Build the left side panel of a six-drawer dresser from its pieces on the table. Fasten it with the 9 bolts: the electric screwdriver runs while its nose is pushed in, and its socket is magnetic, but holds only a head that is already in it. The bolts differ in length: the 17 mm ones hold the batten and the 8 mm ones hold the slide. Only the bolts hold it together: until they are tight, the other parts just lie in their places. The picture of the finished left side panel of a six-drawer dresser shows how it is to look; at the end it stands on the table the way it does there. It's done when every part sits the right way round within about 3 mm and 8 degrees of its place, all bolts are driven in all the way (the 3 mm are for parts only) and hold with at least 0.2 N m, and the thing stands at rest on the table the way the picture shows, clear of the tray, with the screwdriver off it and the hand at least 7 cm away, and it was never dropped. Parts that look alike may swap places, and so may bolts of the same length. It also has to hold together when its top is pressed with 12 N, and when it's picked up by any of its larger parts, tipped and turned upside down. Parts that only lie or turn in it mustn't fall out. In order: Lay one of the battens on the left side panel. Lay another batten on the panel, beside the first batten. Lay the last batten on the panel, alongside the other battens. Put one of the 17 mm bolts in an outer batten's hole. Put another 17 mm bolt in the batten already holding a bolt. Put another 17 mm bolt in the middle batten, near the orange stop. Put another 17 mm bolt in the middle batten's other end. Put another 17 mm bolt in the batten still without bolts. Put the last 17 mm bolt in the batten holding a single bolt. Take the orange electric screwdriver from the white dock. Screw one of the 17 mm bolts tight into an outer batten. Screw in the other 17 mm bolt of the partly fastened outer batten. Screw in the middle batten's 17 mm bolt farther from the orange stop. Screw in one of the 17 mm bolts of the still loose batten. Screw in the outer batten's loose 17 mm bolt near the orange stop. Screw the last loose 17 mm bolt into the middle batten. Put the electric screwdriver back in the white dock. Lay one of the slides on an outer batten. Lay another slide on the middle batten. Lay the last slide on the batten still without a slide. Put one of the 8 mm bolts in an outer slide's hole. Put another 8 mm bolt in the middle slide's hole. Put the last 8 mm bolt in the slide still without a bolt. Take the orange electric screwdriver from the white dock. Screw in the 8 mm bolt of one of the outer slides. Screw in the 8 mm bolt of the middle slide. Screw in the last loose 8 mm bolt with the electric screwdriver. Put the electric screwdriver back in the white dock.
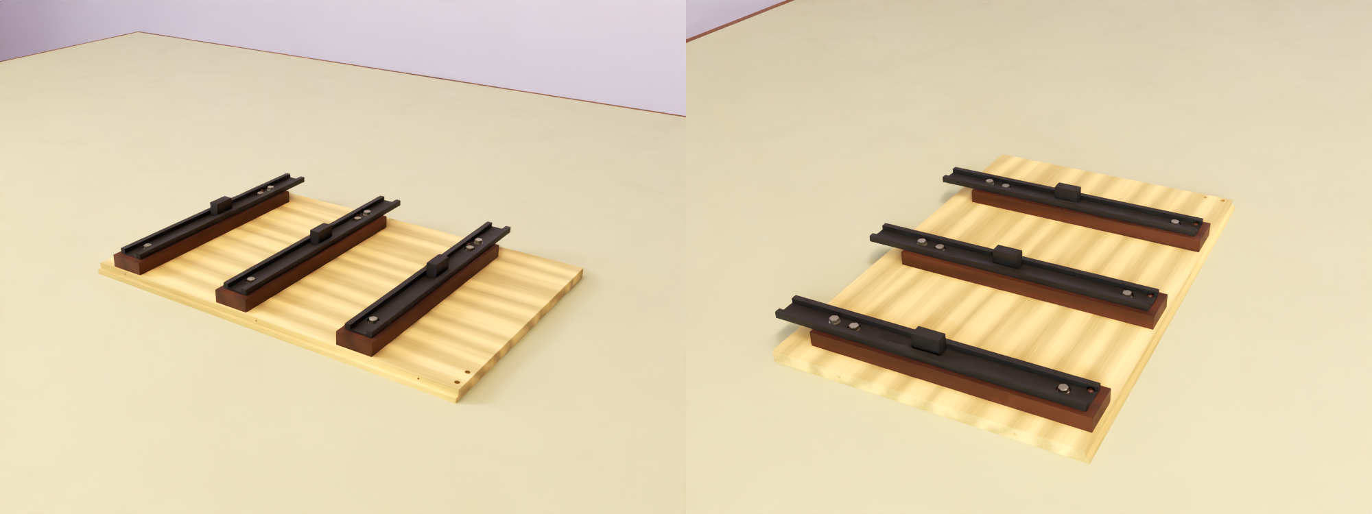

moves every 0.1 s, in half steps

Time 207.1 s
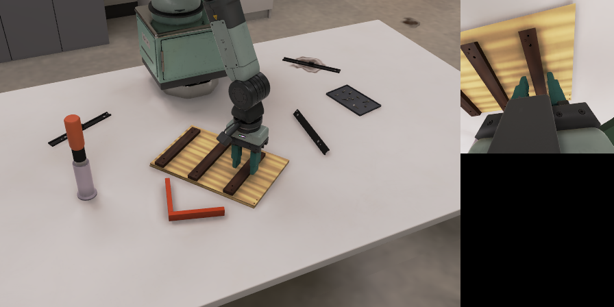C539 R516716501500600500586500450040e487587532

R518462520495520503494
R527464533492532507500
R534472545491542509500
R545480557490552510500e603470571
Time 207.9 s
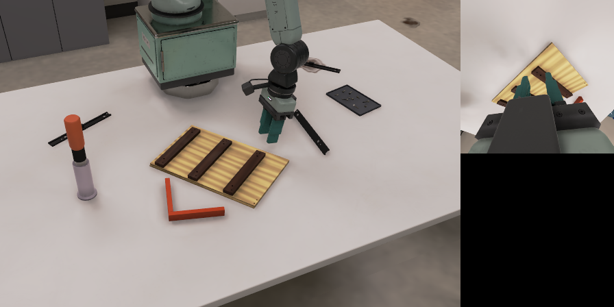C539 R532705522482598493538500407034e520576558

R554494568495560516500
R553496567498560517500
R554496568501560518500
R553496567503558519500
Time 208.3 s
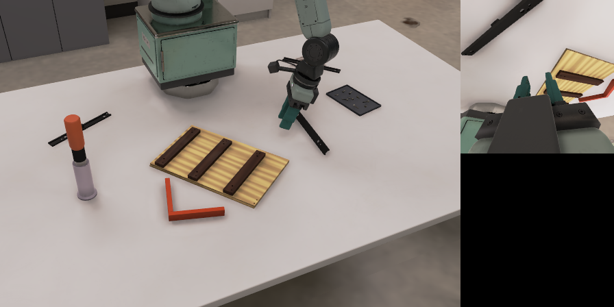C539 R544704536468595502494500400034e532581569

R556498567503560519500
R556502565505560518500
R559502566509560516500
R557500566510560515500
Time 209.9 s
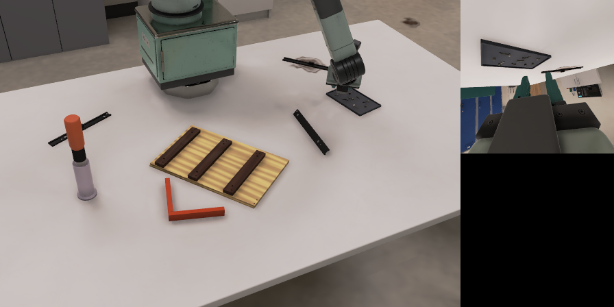C539 R593706592520566573404500527034e541599568

R548518549514550492500
R535522538510540494500e495518482
R523520526507530496500
R514516517503518496500
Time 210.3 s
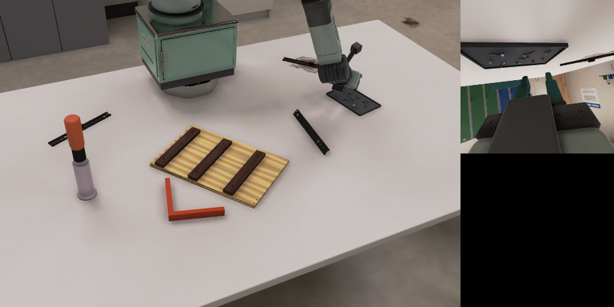C539 R601710600544558568416499555034e540603564

R507512508501508497500
hold
R502502499500502500500
hold
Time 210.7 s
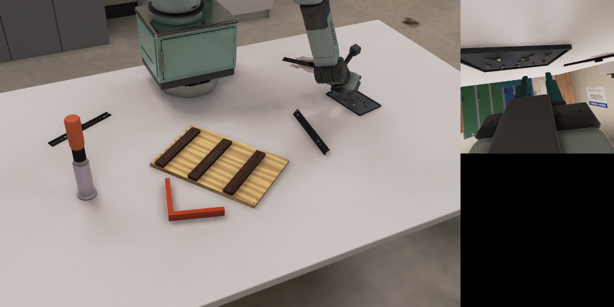C539 R602712601547557567418500558034e540604563

R500500500
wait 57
R500500500500500500477
R500502500500498500500
R501504502500496500500
R505508504500494500500
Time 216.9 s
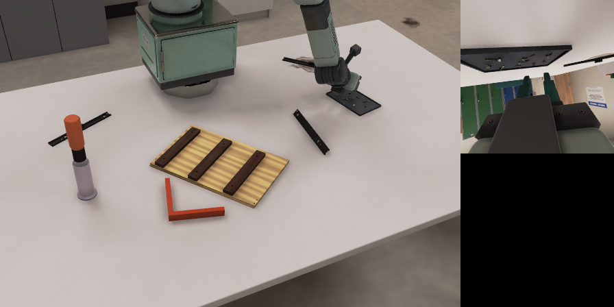C539 R602712601546557568418500557020e540605563

R505514504500492500500
R503516505500492500500
R503514505500492500500
R504514503
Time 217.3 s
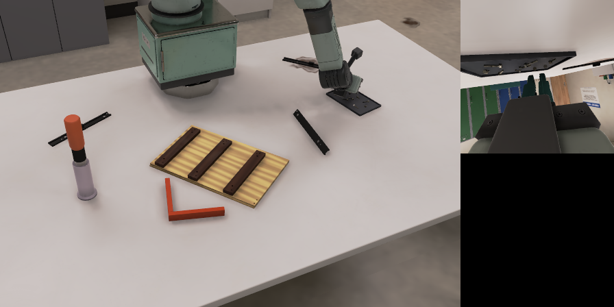C539 R603715603542557570414500552011e542608565

R503514501500498500500
R500514500
R500510500
R499508498
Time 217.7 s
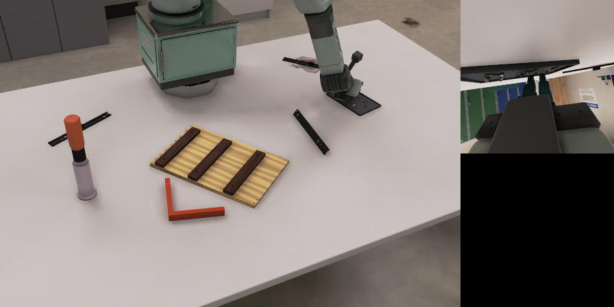C539 R603718603542557571414500551011e543611565

hold
R500504500
R500502500500500500489
hold
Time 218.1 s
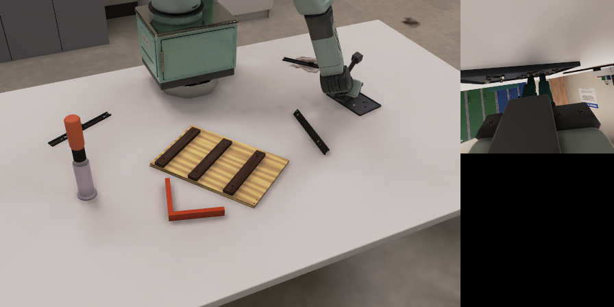C539 R603719602542557571414500551011e543612565

hold
hold
hold
hold
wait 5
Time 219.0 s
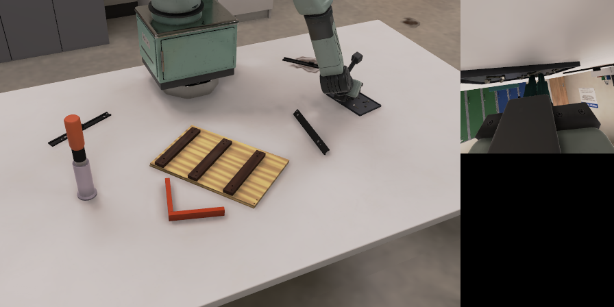C539 R603719602542557571414500551006e543612565

hold
hold
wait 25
R498496501
R497490499
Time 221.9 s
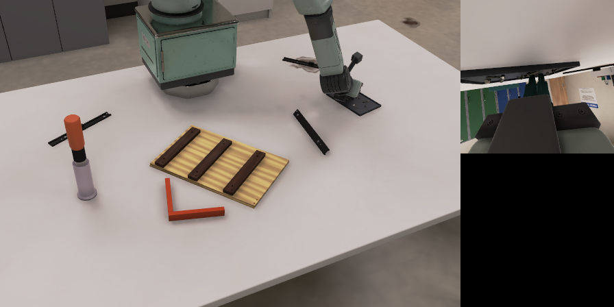C539 R603718602542557571414500551006e543612565

R492482493497498502500
R478476485495498503500
R463470475491496505500
R447470466488494507500
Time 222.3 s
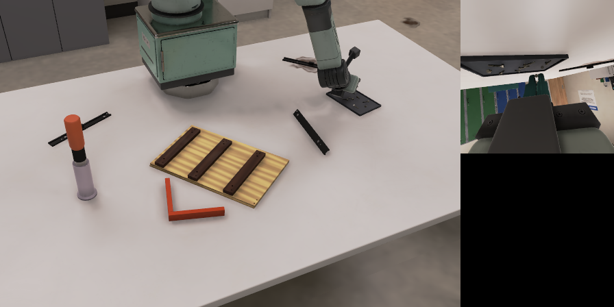C539 R599714599540561569413500550006e541604564

R430474456483492510500
R420480451481490511500e480436509
R415482446479490512500
R416484448479490512500
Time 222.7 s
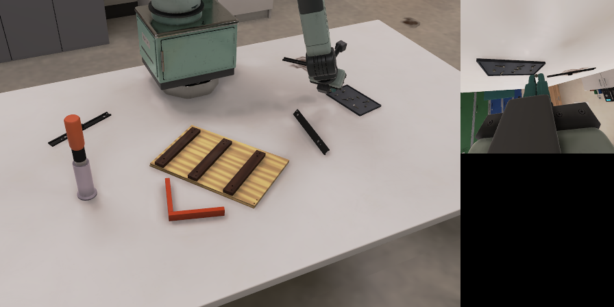C539 R582709589531572562410501544006e536591565

R415486446477490513500
R416488444476488511500
R416490444476488511500
R415490437476490511500
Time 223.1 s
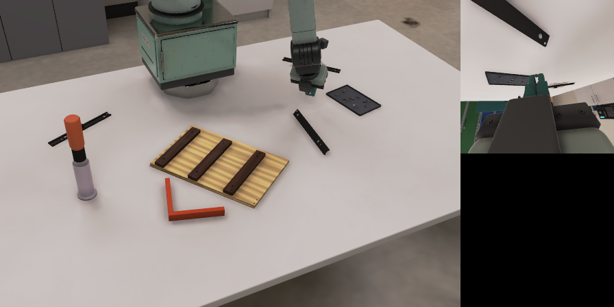C539 R564706577521584550407501537006e530580567

R420492434476490511500
R425492432478490510500e485474510
R429494425475488509500
R435496424475488509500
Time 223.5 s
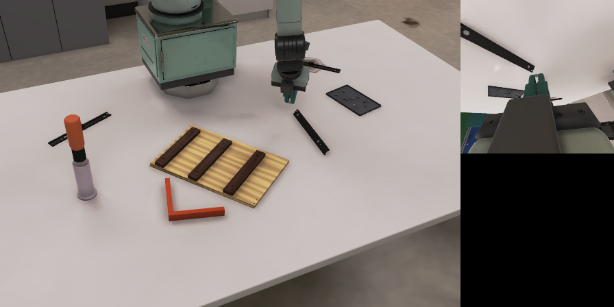C539 R548704562512593536405500530006e526574568

R436496421477490508500
R436496421476492506500
R431498426476490506500
R426498429476490506500
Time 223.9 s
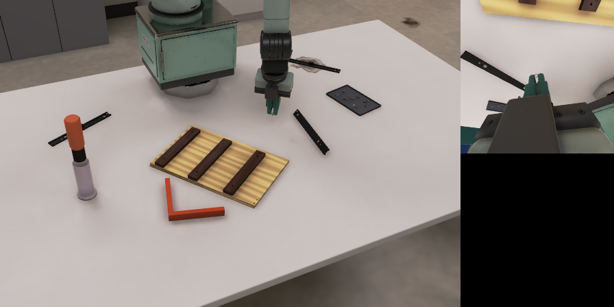C539 R534703545505598520403500523006e522571566

R423498435478492505500
R419500437478492505500
R413502443480492504500
R409502447479492503500
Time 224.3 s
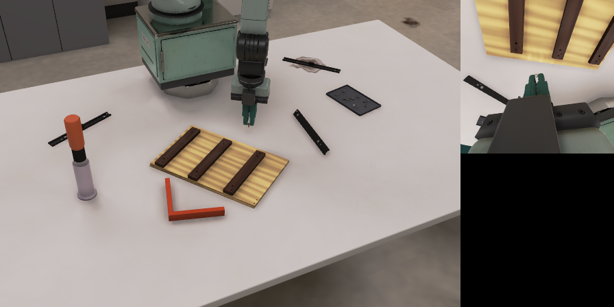C539 R516703532501600504401500517006e514569560

R408502453477490504500
R406502458477490504500
R402504463479492503500
R397504468479492503500
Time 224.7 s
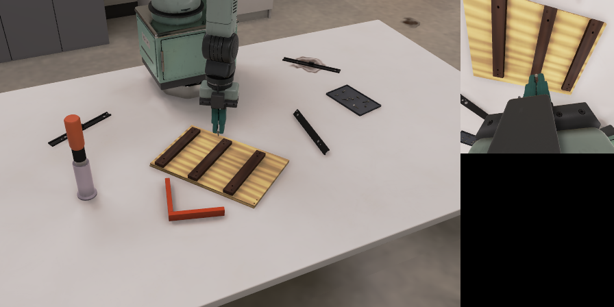C539 R496704522499599487401500510006e494566549

R394506470476490502500
R399508471476490502500
R409510473476492502500
R419514474478492501500e384528480
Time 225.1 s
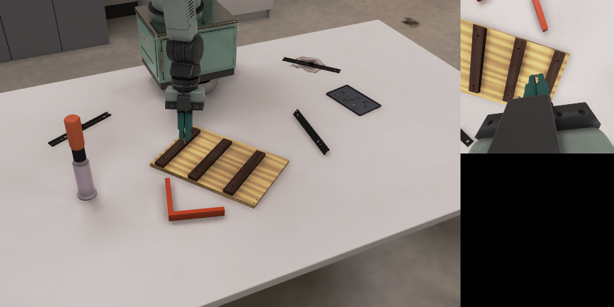C539 R474705516499595470400500503006e465569541

R434518480481494499500
R449520487486496499500
R469520494491498500500
R485520497496498500500
